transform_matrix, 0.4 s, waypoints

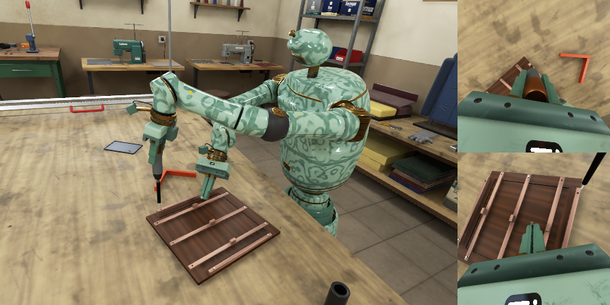R 576 201 63, 40 54 -74, 77 -63 -5, 2. L 725 186 211, 18 -11 -98, -50 -87 0, 30. Base. Camera 749 913 598, -29 -84 -45, -96 28 8
right matrix: 0.492 0.772 0.402 0.576 0.551 -0.634 0.543 0.201 0.674 -0.046 -0.737 0.063; gripper: 0.002
left matrix: 0.848 -0.499 0.180 0.725 -0.487 -0.866 -0.109 0.186 0.211 0.005 -0.978 0.211; gripper: 0.030
base: 0.000 0.000 0.000

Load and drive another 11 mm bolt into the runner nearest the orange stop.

right matrix: 0.427 0.798 0.426 0.579 0.559 -0.603 0.569 0.229 0.711 -0.004 -0.703 0.036; gripper: 0.000
left matrix: 0.847 -0.500 0.180 0.725 -0.488 -0.866 -0.110 0.186 0.211 0.005 -0.977 0.212; gripper: 0.000
